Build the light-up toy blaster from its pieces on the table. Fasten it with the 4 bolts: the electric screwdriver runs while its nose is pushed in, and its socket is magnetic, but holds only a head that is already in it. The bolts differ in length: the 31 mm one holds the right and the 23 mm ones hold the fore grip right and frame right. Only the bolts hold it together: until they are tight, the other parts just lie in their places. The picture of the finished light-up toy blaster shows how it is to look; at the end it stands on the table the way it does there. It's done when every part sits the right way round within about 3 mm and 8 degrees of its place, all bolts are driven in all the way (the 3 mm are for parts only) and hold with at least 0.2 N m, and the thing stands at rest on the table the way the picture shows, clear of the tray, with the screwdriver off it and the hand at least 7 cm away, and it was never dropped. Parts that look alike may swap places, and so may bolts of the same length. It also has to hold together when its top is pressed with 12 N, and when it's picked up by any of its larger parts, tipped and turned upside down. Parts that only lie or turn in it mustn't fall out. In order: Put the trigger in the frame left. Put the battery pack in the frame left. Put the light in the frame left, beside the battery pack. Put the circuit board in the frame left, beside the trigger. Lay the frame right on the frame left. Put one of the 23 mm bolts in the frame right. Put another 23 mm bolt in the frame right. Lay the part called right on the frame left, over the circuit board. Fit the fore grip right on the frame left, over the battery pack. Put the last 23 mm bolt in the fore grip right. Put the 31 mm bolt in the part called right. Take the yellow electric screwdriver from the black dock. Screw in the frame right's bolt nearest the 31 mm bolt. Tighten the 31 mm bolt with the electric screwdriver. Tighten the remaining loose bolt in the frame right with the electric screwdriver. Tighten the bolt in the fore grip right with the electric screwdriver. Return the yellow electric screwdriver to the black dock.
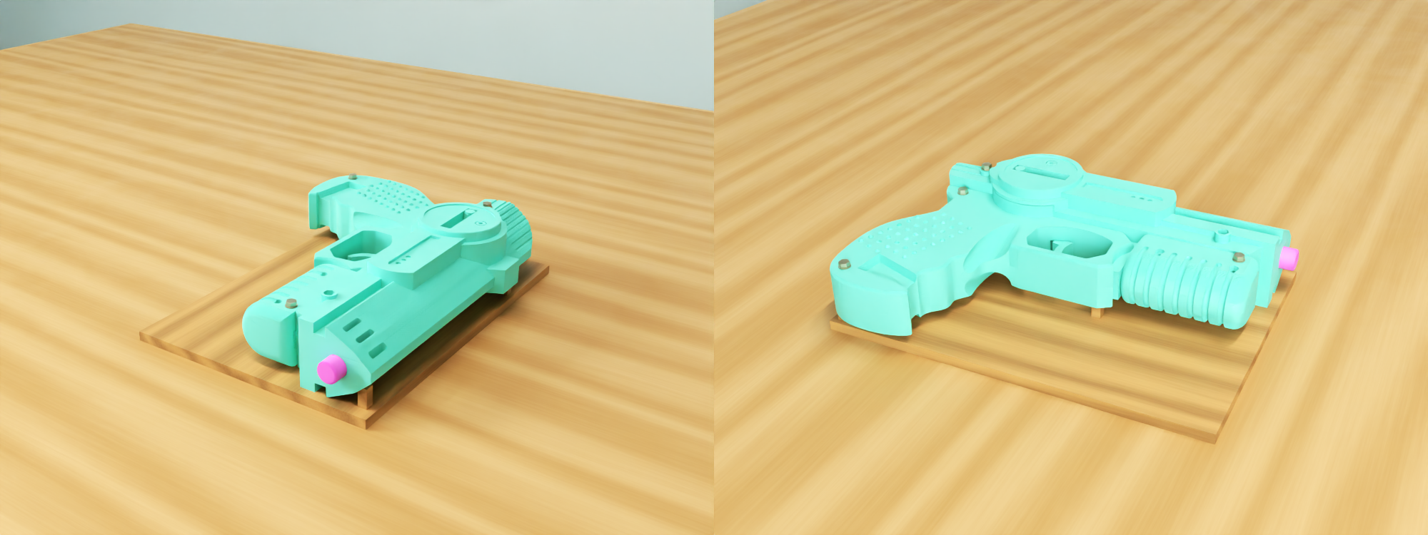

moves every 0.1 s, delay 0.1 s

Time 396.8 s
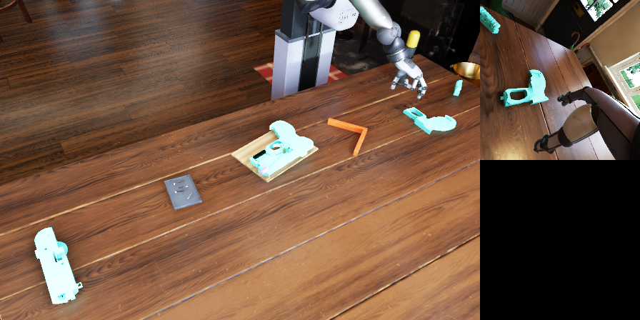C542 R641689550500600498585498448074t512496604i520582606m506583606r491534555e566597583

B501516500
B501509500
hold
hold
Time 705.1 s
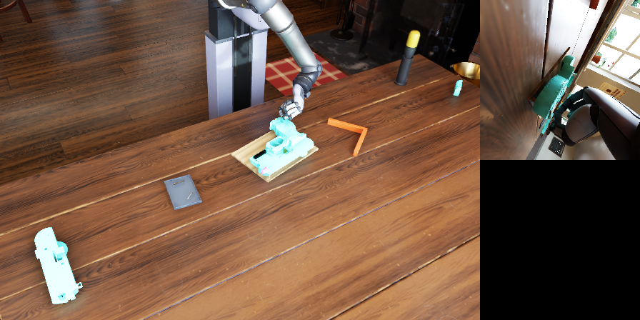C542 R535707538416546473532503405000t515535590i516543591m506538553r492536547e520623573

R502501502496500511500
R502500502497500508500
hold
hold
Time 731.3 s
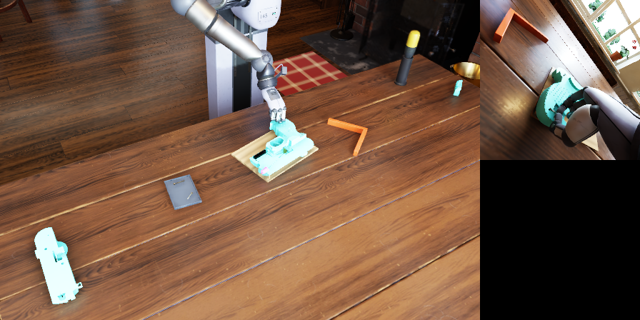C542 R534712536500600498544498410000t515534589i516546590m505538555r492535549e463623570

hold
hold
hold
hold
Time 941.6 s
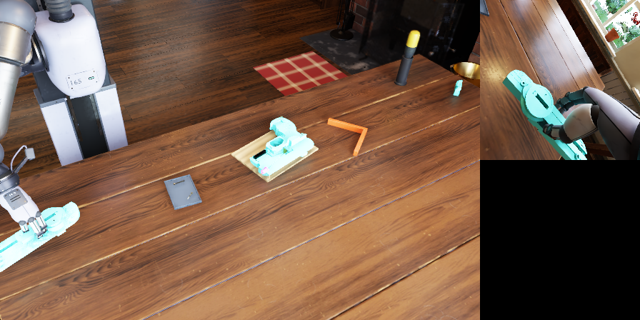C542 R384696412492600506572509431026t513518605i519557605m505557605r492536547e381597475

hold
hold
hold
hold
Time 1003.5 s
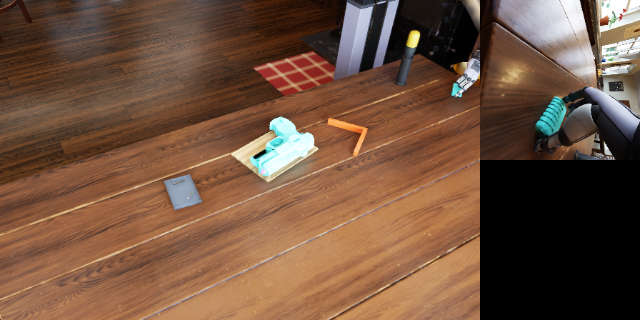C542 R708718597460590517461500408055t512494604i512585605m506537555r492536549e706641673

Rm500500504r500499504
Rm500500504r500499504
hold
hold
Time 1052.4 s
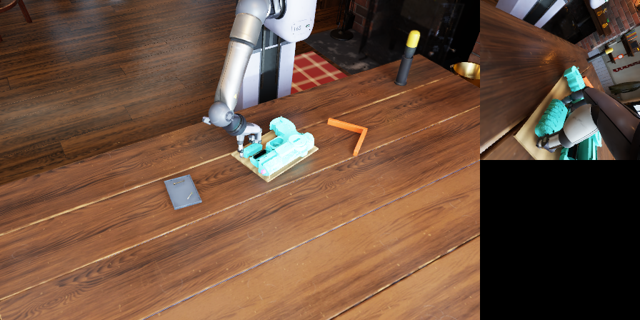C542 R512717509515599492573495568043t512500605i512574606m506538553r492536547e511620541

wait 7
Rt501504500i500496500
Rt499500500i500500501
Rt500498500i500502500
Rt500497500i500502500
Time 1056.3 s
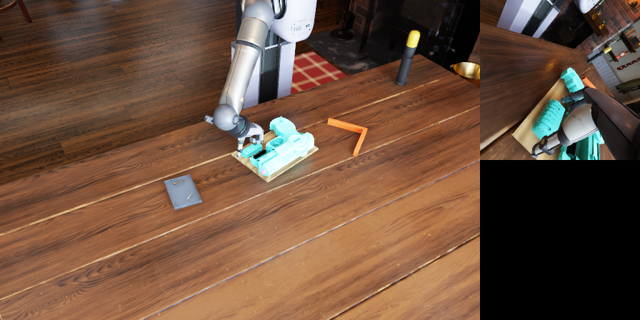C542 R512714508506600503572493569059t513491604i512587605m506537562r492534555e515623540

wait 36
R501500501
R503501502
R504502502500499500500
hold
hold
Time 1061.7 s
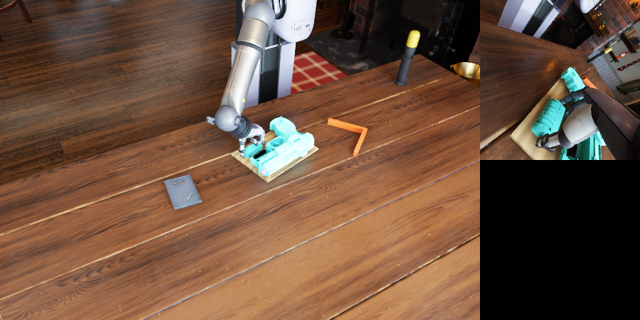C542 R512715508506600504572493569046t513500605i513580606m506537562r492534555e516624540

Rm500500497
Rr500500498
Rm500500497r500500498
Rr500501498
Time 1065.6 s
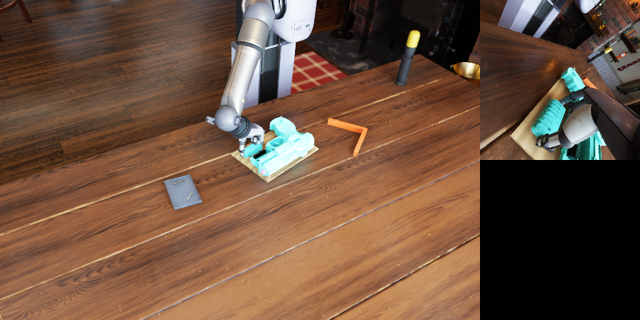C542 R512715508506600504572493569044t513501604i513579605m506537556r492535550e516624540

R500493501
R501488500
R502483499t499505501
R504479495
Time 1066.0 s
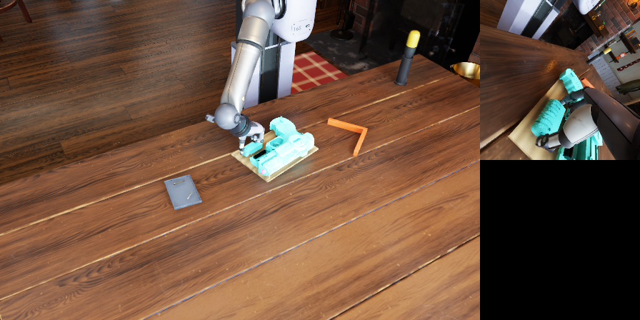C542 R512713508506600504572493569044t513501604i513579605m506537556r492535550e516622540

R507478489500501498500
R510480483500501497500
R512487479501501496500t501506500
R512494480501501496500
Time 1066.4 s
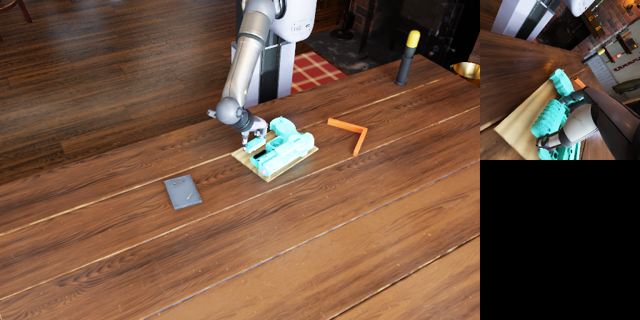C542 R515706504509600504572491568045t512500605i513578605m506537556r492535550e516620541

R511497482
R508499487500501498500
R505500491499501498500
R503501496
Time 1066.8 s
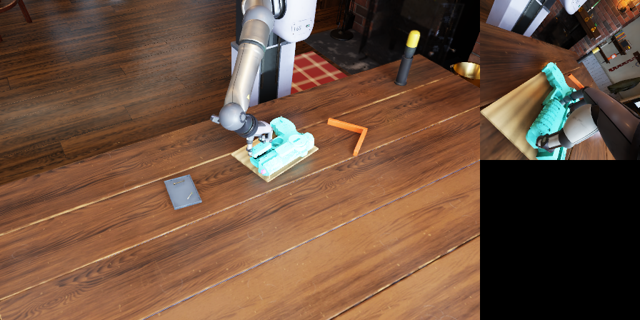C542 R518705498512599505573488568045t513500604i513578605m506537556r492535550e515626539

hold
hold
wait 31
Rt499506501
hold
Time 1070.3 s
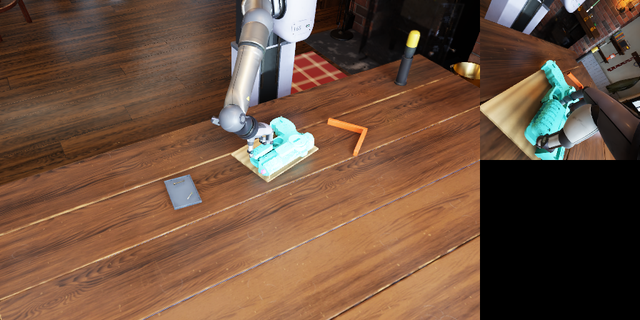C542 R519705497513599504573488567045t513500604i513578605m506537556r492535550e515628539

hold
hold
Rt501506500
hold
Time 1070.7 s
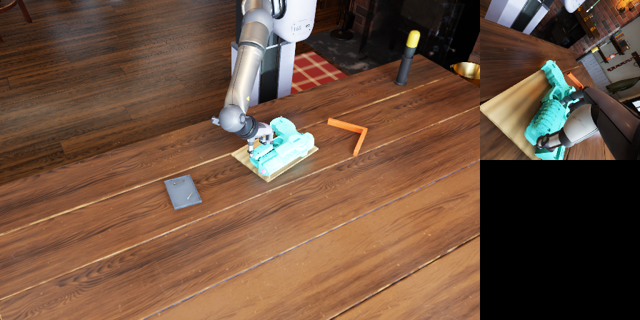C542 R519705497513599504573488567045t512500605i513578605m506537556r492535550e515628539

hold
hold
R500501500501500499500
R500503500502500497500
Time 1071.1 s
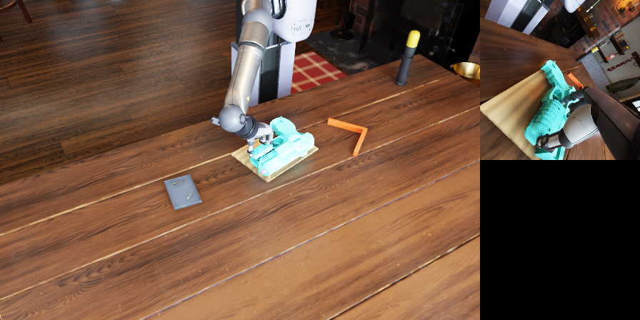C542 R519705497513599504573488567045t513500604i513578605m506537556r492535550e515628539

R500505500
R501505500
R502504500
R502502501
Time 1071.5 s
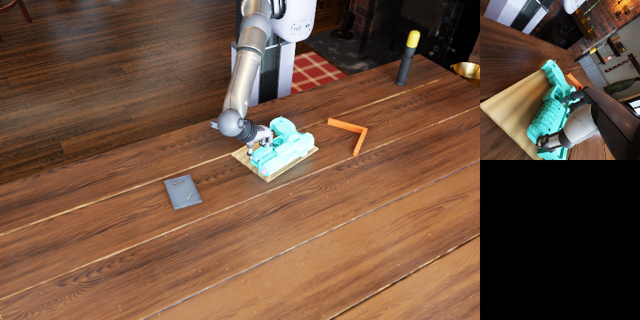C542 R519707496516599506573485567045t513500604i513578605m506537556r492535550e514631538

R501502502
R501501502
R501501502
R502501502
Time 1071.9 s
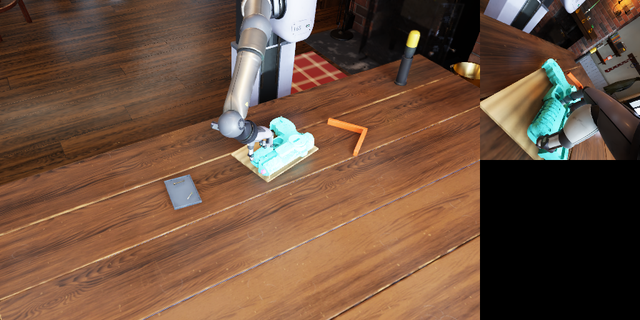C542 R519708496516599506573485567045t513500604i512578605m506537556r492535550e514632538

hold
R501500501
R501501501
R501501501499500500500
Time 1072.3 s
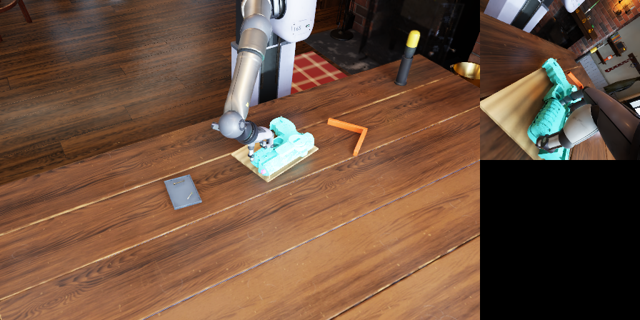C542 R520709496516599506573485567045t513500604i513578606m506537556r492535550e514632538

R501500501499500501500
hold
hold
hold
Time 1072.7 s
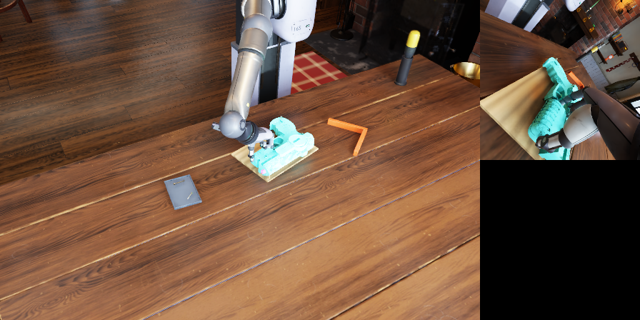C542 R520709496515599505573486567045t513500604i513578606m506537556r492535550e515632538

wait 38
Rt500503500i500497500
Rt500501500i500500501
Rt500499500i500502500
Rt500497500i500503500
Rt500496500i500504499
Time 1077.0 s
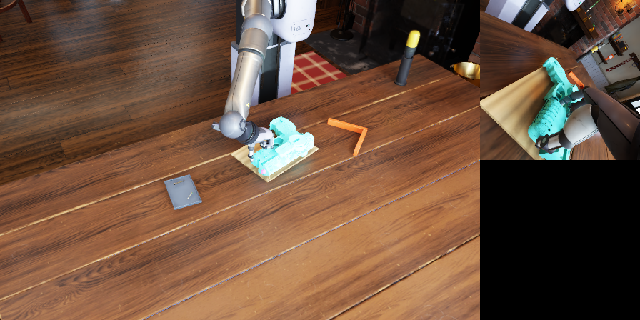C542 R520709496515599505573486567046t513499604i512579606m506537556r492535550e515632538

Rt500492500i500507499m500500502r500500501
Rm500500504r500499503
Rt500497500m500500505r500499504
Rr500499504
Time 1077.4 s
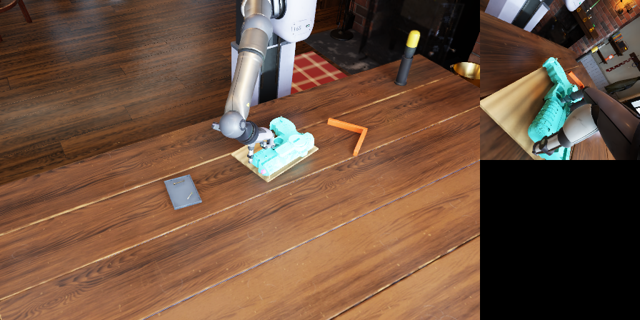C542 R520709496515599505573486567057t513492604i512587605m506537558r492535551e515632538

Rm500500502
Rr500500502
R501498501
R501495501m500500501
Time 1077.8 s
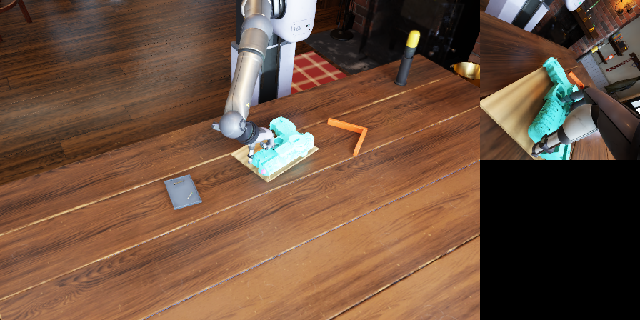C542 R520709496515599505573486567058t513491604i512587605m506537562r492534555e515632538

R500490501
R501485500
R503481497
R505478493
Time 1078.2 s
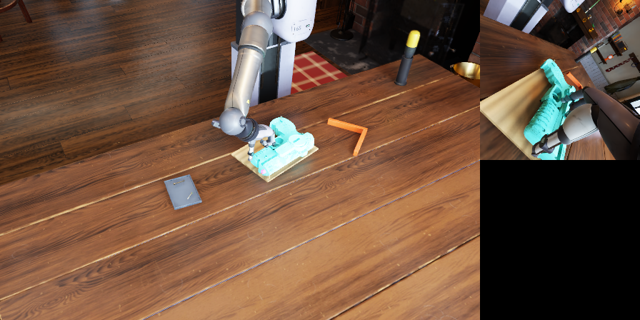C542 R520706496515599505573486567058t513491604i512587605m506537562r492534555e515630538

R507478489
R507481488
R507485488
R504490492
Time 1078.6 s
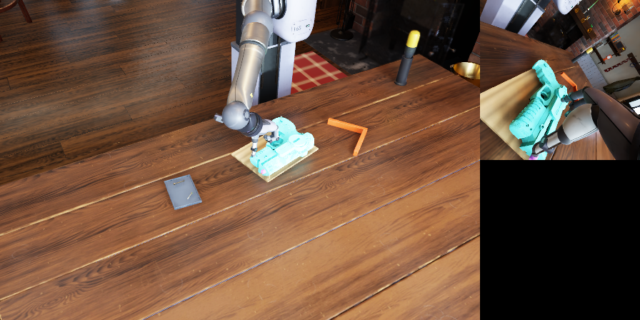C542 R522699492515599505573486567058t513491604i512587605m506537562r492534555e515630538

hold
hold
hold
hold
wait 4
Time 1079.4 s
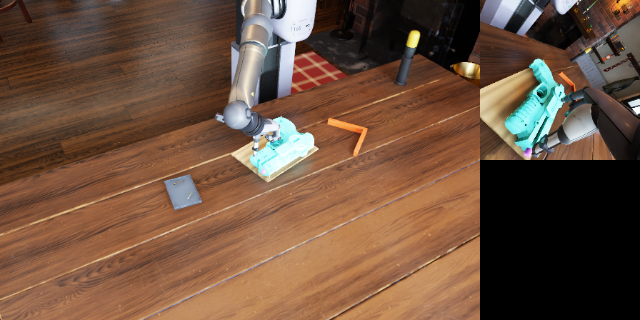C542 R523697490515599505573486567059t513491604i512587605m506537562r492534555e515632538

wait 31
Ri500501500
Rt499499500
Ri501502499
Rt500498499
Ri500502499
Rt500499500
hold
hold
hold
hold
hold
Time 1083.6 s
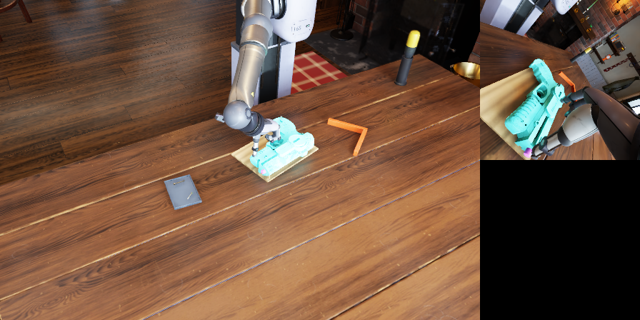C542 R523697490515599505573486567059t513490603i513585605m506537562r492534555e515632538

Rt500502501i500499500
R500499502499502500500t500509500i500493497
R500499502500506500500t500511497i500489491
R499500502500511501500t500511494i500491489e495486503
R499500502500515501500i500492488
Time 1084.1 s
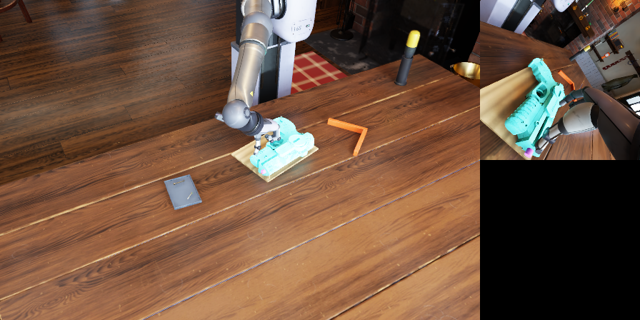C542 R523697490515599504576486564045t512498602i513573600m506537562r492534555e515630538

R498500502500518501500t501501495i501491493
R498499502500521501500i501490497
R499499502500522501500t499496489i501490499
R498499503500522501500t499501488i501488500
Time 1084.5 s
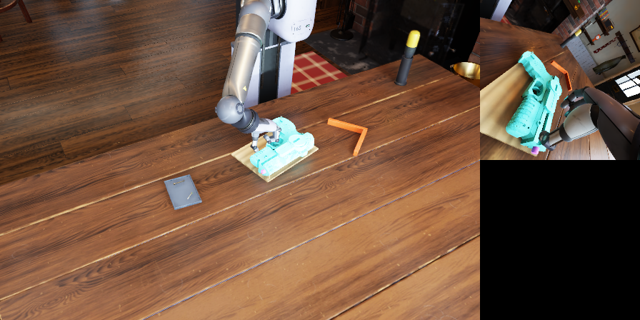C542 R522698490514599501588487545031t513506601i514562591m506537562r492534555e513624540

R498499503500522501500t500510491i501490500
R498499502500523501500t501511495i501495500
R499500501500523501500t501510498i500497500
R498500501500523501500t501511499
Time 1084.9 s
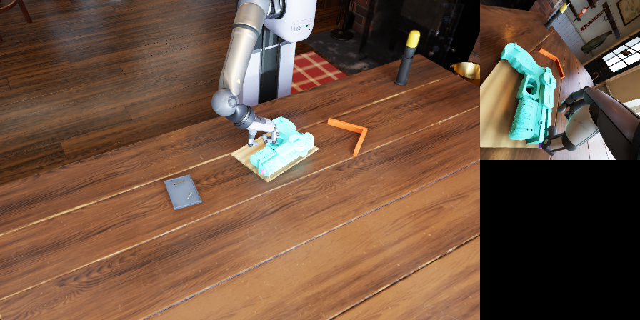C542 R522698491513599497597488519017t513515591i515552591m506537562r492534555e512616542

R498500501500522501500t501510500
R498499502500522501500t500503500i500498500e497483509
R499499502500522500500t500499499i501496498m500500499r500500499
R499499502500522500500t500502498i501494497m500500497r500500497
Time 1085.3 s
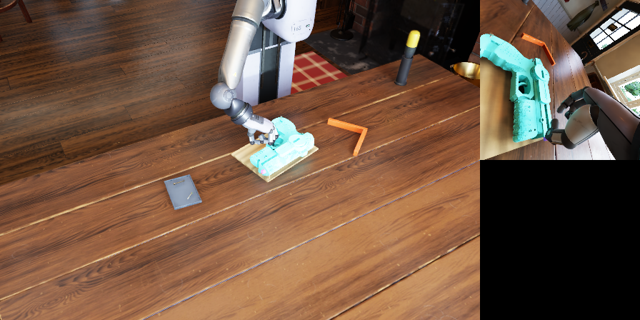C542 R521698490511599494599489491007t514524591i515550592m506537562r492534555e512610545

R499499501500523501500t501506497i501494496
R499499501500523501500i501496498m500500497r500500498
R499499501500523501500t500504499m500500497r500500498
R499500502500522500500t500500503i499507504m499500502r500500503
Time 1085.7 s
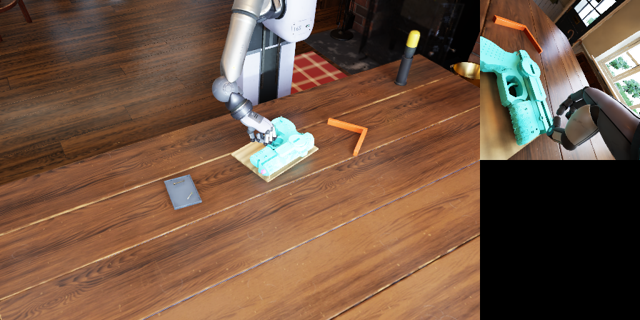C542 R520698490508599492593489464000t515529588i517544588m506537559r492534552e512604548

R498500501501522500500t500499503m499500504
R498500501501522501500m500500504
R498500501501522501500e499489508
R499500502500522501500
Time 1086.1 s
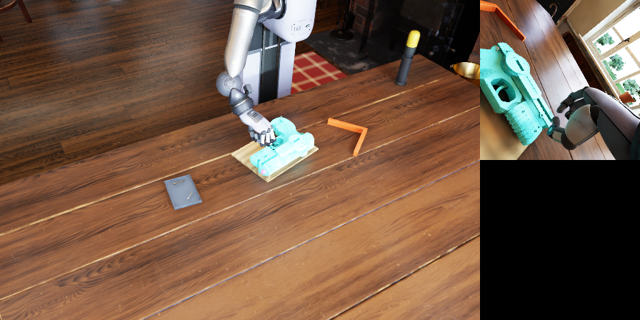C542 R519699490505599491579490440003t515528591i515551592m505537562r492534555e513600551

R499500502500522500500
R499500501501522500500
R499500501501523500500
R499500501501523500500
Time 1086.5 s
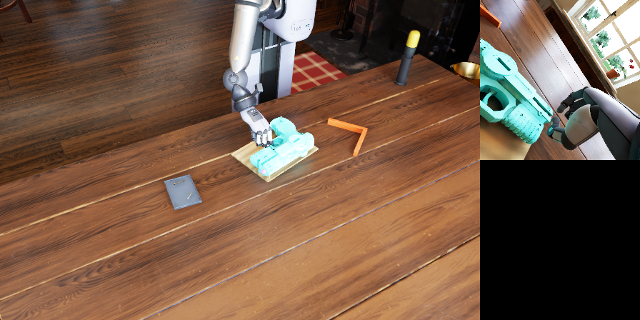C542 R519699490503600491560491420003t515528591i515551592m505537562r492534555e513597554

R498500502501522501500
R498499501500522501500
R498500501500522501500
R499500501500523500500
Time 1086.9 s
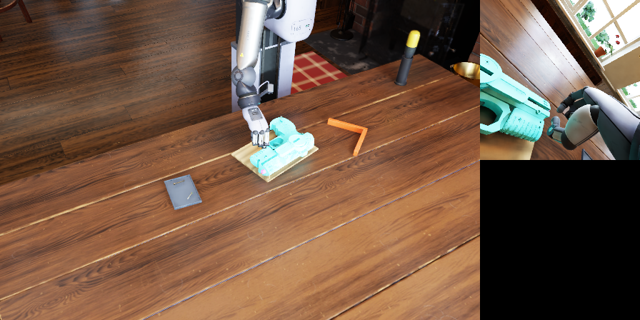C542 R518699490499600491536492407003t515528591i515551592m505537562r492534555e518595555

R499500501501523500500
R499500502501523500500
R498499501501522500500
R498500501500522500500
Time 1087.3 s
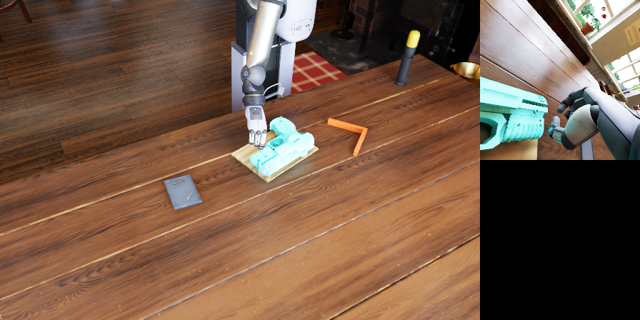C542 R517699490497600493508493401003t515528591i515551592m505537562r492534555e529595556

R498500501500522500500
R498500501500522500500
R499500501500523500500
R499500501501523500500
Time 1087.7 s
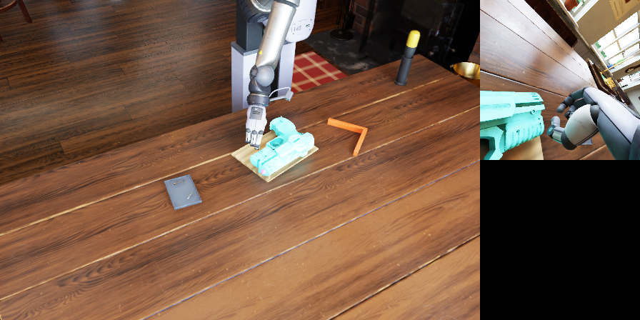C542 R515700490496600494481493402003t515528591i515551592m505537562r492534555e539597558

R499500501501522500500
R499500501500522499500
R498500501500522500500
R499499501500523500500
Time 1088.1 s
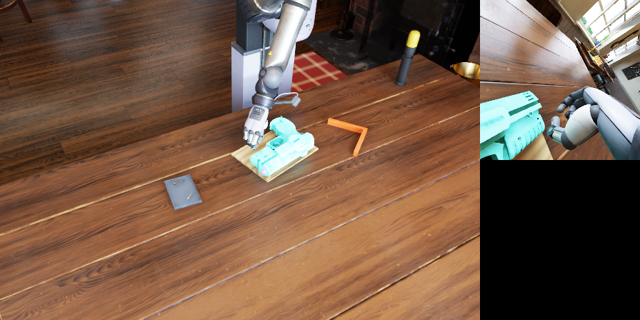C542 R515700490495600496454494411003t515528591i515551592m505537562r492534555e547601559

R498499501501523500500
R498499501500522499500
R498499501500522499500
R498499501500522500500
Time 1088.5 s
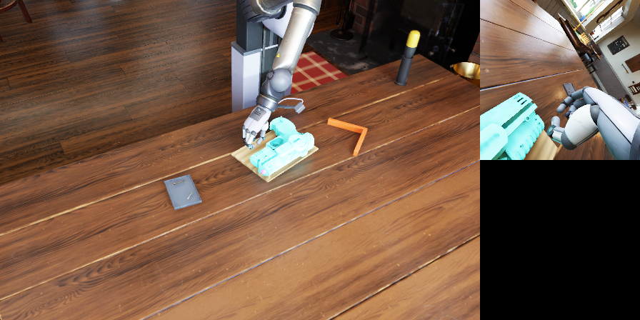C542 R514700490495600498431495427003t515528591i515551592m505537562r492534555e553605560

R499499501501522500500e507511497
R498500501501522500500
R498500501500523500500
R498500501499523500500
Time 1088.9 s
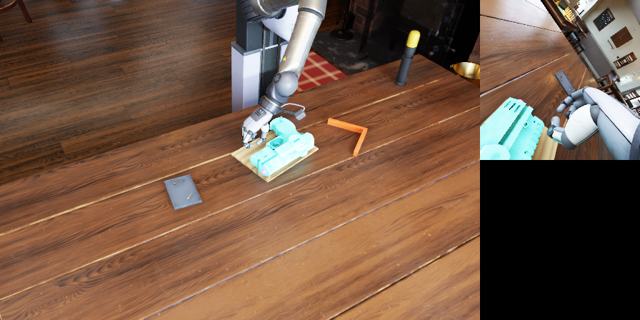C542 R513700490495600500414496449003t515528591i515551592m505537562r492534555e556608559

R498500501499522499500
R498500501500522499500
R497500501500522499500
R498501502500523499500
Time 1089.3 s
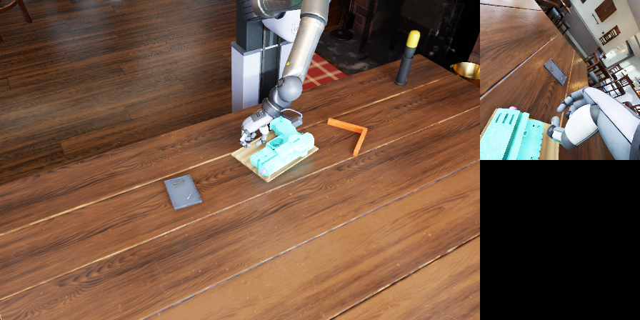C542 R511700491496600501403497475003t515528591i515551592m505537562r492534555e557613557

R498500502500523499500
R498500502500522500500
R498500501500522500500
R498500501500522500500
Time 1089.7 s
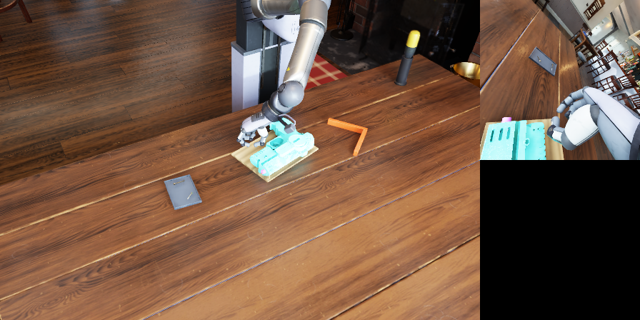C542 R510701491497600502400497503003t515528591i515551592m505537562r492534555e555617554

R497499501500522499500
R498499501500521499500
R498499501499518499500
R499500502499515500500
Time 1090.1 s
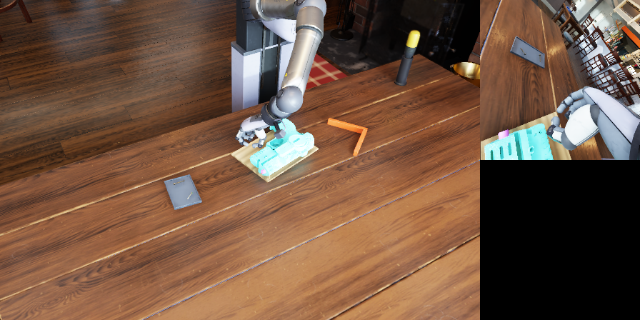C542 R510701491499600502404498529003t515528591i515551592m505537562r492534555e552621550

R499499502500510500500
hold
R500499501
hold
